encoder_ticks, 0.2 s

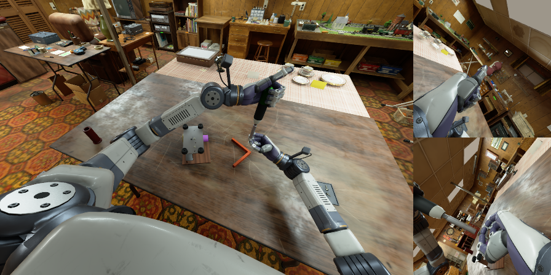R joints 28 22 -39 75 141 -48 -8, 544 12 179, -36 91 21, 93 37 0, 0, tips 18 41 106, 19 54 108, 6 45 63, -10 43 57, -22 42 51. L joints 50 30 -45 109 83 -31 68, 529 -60 416, -26 -97 -4, -96 26 -4, 0, tips 65 -95 79, 22 -35 63, 5 -32 65, -11 -31 65, -28 -42 73. Torso joints 701. Base. Head 22 49. Camera 122 29 649, 60 24 -76, 37 -93 0
2361,2300,1600,2900,3647,1501,1962,0,18,41,106,19,54,108,6,45,63,-10,43,57,-22,42,51,2616,2395,1541,3288,2995,1699,2819,0,65,-95,79,22,-35,63,5,-32,65,-11,-31,65,-28,-42,73,701,0,0,2048,2298,2610

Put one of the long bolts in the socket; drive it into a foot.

2361,2301,1599,2901,3646,1502,1963,0,21,56,96,22,39,96,6,45,63,-11,43,57,-22,41,52,2619,2395,1541,3289,2993,1697,2822,0,64,-96,80,22,-39,59,5,-37,59,-12,-34,60,-28,-41,72,701,0,0,2048,2297,2610
